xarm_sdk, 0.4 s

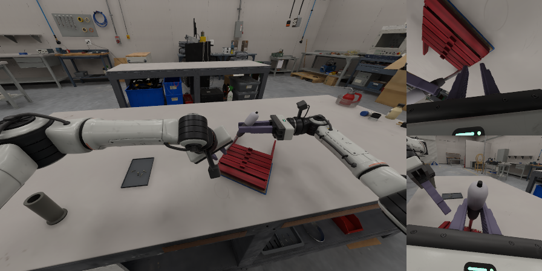R 629 -135 163, 14 98 -13, 99 -15 -9, 29. L 543 -46 94, 57 -30 -77, -24 83 -50, 30. Base. Camera 158 3 450, 82 3 -57, 4 -100 0
right.set_servo_cartesian([629.5, -135.0, 163.3, -147.7, -80.8, 49.4])
right.set_gripper_position(195)
left.set_servo_cartesian([543.3, -45.5, 93.9, -146.7, 23.4, -149.3])
left.set_gripper_position(196)
base.move(0.0, 0.0, 0.0)

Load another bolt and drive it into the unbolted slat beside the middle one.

right.set_servo_cartesian([625.0, -113.0, 182.8, -169.7, -71.8, 70.8])
right.set_gripper_position(130)
left.set_servo_cartesian([534.6, 12.8, 89.9, -148.3, 2.9, -122.8])
left.set_gripper_position(123)
base.move(0.0, 0.1, 0.0)
